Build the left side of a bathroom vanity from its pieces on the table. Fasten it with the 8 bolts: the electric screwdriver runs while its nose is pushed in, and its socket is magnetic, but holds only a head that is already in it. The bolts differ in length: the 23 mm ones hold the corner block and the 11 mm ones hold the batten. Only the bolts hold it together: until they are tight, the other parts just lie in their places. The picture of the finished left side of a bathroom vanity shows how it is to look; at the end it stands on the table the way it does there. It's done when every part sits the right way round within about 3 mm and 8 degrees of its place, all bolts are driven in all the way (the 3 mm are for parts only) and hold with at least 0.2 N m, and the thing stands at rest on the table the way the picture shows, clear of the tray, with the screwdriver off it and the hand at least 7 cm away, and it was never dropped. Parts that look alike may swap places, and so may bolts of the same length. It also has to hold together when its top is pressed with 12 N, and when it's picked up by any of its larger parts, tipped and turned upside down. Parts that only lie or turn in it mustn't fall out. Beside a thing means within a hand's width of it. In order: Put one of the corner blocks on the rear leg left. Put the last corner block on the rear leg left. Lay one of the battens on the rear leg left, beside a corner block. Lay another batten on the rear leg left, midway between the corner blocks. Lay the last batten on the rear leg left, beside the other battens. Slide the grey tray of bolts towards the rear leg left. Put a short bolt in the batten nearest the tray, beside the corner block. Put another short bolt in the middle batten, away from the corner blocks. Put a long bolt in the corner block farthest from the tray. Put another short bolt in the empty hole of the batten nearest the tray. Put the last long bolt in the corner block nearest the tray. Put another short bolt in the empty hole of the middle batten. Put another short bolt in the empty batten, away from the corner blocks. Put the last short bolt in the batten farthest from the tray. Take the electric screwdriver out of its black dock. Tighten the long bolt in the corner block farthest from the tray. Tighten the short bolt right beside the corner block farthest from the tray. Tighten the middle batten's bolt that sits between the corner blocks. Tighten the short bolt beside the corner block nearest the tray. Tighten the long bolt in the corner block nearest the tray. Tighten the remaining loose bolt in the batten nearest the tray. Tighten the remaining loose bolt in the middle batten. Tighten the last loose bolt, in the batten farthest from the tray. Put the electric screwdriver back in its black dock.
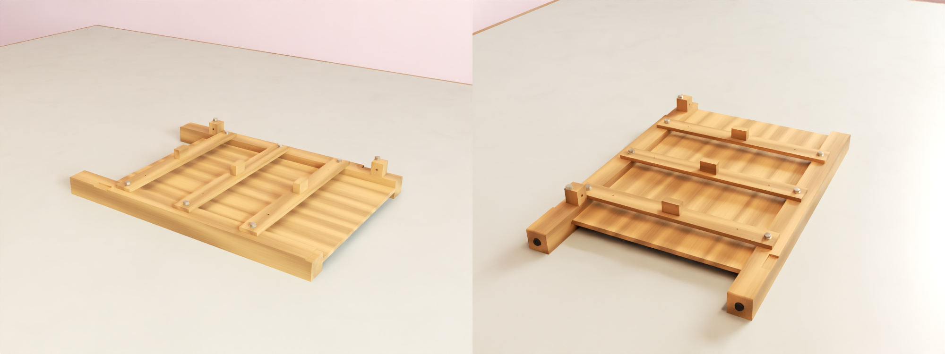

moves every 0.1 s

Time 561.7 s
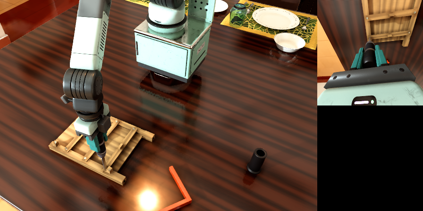C545 R454664374500600500540500591031e467561441

hold
R500504501
hold
hold
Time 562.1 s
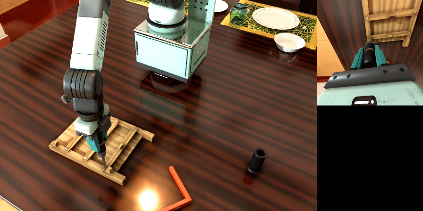C545 R454664374500600500540500591031e467561441

hold
hold
hold
hold
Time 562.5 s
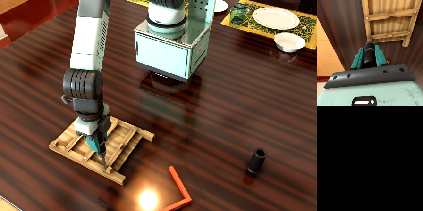C545 R454664374500600500540500591031e467561441

R500504500
hold
hold
hold
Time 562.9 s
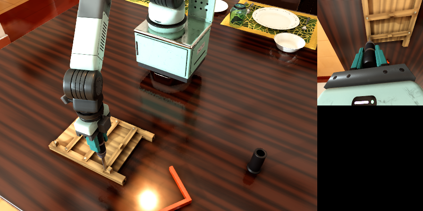C545 R454664374500600500540500592031e467561441

hold
hold
hold
hold
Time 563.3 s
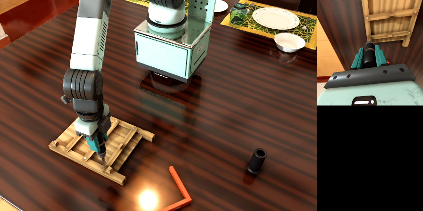C545 R454664374500600500540500591031e467561441

hold
hold
hold
hold
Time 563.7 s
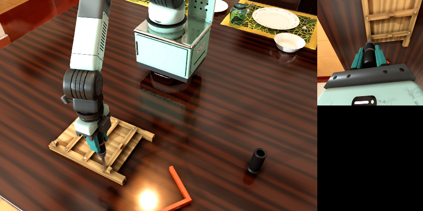C545 R454664374500600500540500591031e467561441

hold
hold
hold
hold
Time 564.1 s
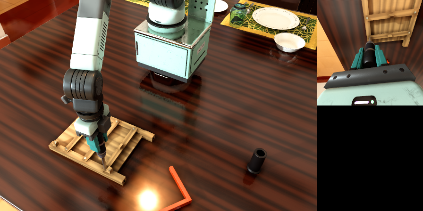C545 R454664374500600500540500591031e467561441

hold
hold
hold
hold
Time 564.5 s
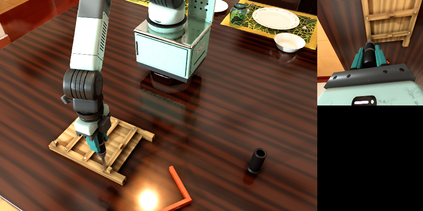C545 R454664374500600500540500591031e467561441

hold
hold
hold
hold
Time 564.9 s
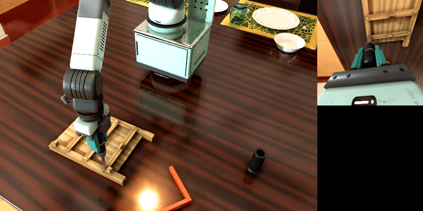C545 R454664374500600500540500591031e467561441

hold
hold
hold
hold
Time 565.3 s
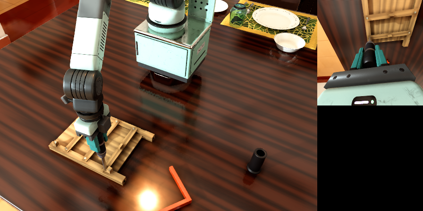C545 R454664374500600500540500591031e467561441

hold
hold
hold
hold
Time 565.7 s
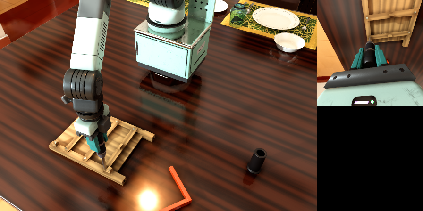C545 R454664374500600500540500591031e467561441

hold
hold
hold
hold
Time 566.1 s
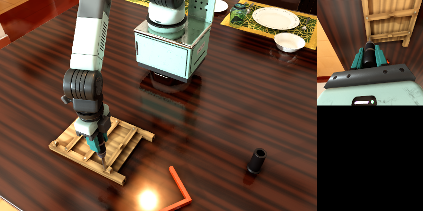C545 R454664374500600500540500591031e467561441

hold
hold
hold
hold
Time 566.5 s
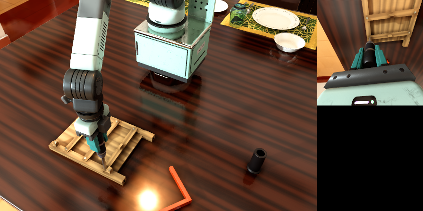C545 R454664374500600500540500591031e467561441

R499502501499500499500
R497500502499500498500
R494500503498500495500
R490501505496500492500
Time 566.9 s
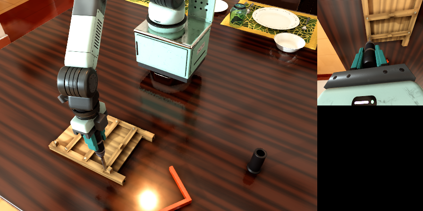C545 R453663375506600497540500592031e465561443

R487503507495500489500
R486503507494500488500
R486504507494500488500
R486504507495500488500
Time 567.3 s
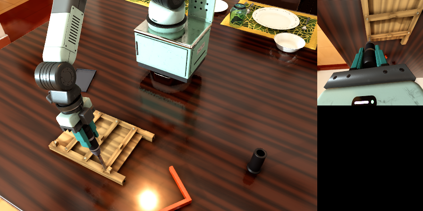C545 R447664378524596488540501592031e452563451

R486505507495500488500
R487505506495500489500
R490504505496500491500
R493502504498500494500
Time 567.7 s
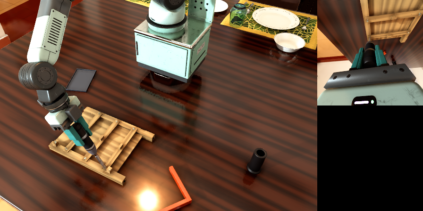C545 R442666380538591482541502591031e441570457

R496499502499500497500
R498497501
R498492499501499501500
R496488498502497502500
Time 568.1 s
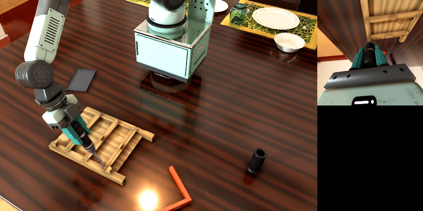C545 R441664380539590482540501592031e440571458

R494487497504493504500
R493489495507490507500
R494491494508489509500
R495493493509488510500
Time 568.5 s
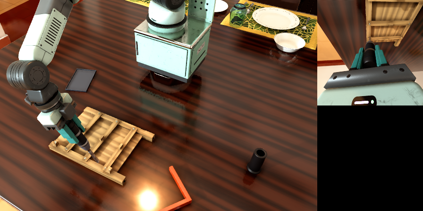C545 R438660378531595497526495596031e445572452

R495495494508487511500
R496495495508487512500
R497497497508488511500
R498499497507489511500
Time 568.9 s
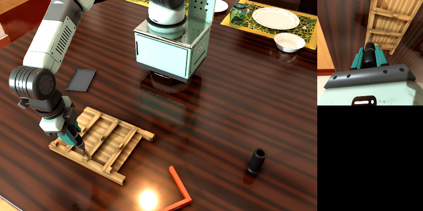C545 R437658377516598511512487598031e453575443

R498500499506491509500
R497500500504494507500
R497503501502496504500
R498504500501498502500
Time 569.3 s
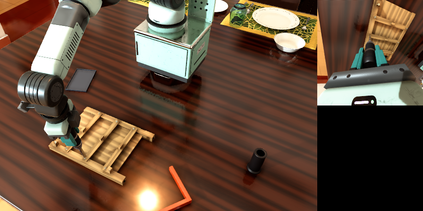C545 R436660376504598518503482598031e458576439

R499504500
R499503500500500501500
hold
hold
hold
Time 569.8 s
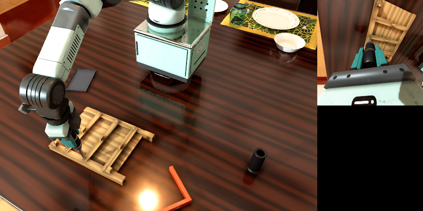C545 R435661376503598518503482598031e458576439

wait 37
R500500500
R500501500
R500502501
R501502501
